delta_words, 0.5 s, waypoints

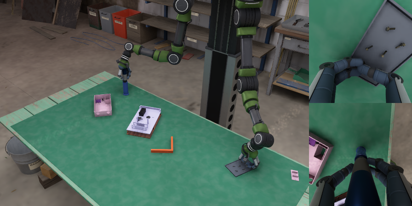R -240 1085 2004, 0 100 0, 68 0 74, 26, tips 0 -21 144, 12 22 146, -12 22 146. L 516 1227 1208, 12 99 -1, -79 10 60, 0, tips 0 2 127, 12 -4 129, -12 -3 129. Base. Camera 1231, -1 55 84, 100 1 0

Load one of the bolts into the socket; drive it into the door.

R right 0 tipaway 0 close 15t500517493i500482494m500484495 L up 4t500494496i500505497m500505498 B500500500
